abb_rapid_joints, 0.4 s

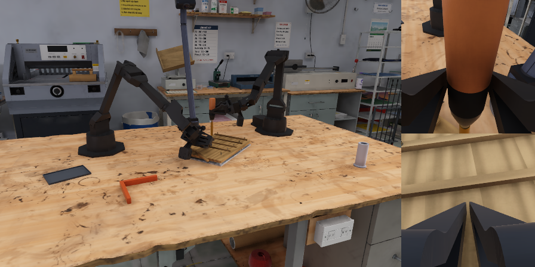R joints 46 30 99 60 57 -114, 280 -30 796, -41 62 -67, 84 55 -1, 3. L joints 60 -1 136 107 50 46, 129 55 922, -32 -90 -29, -94 33 0, 30. Camera 1417 -471 1230, -90 33 -29, 34 94 1
T_ROB_R: MoveAbsJ [45.9,29.9,98.6,59.8,57.4,-114.3], vmax, fine, tool0;
T_ROB_R: g_MoveTo 2.7;
T_ROB_L: MoveAbsJ [59.9,-1.5,135.6,107.3,49.8,45.8], vmax, fine, tool0;
T_ROB_L: g_MoveTo 29.8;

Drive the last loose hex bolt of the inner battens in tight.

T_ROB_L: MoveAbsJ [59.9,-0.7,135.5,107.1,49.9,45.4], vmax, fine, tool0;
T_ROB_L: g_MoveTo 19.7;
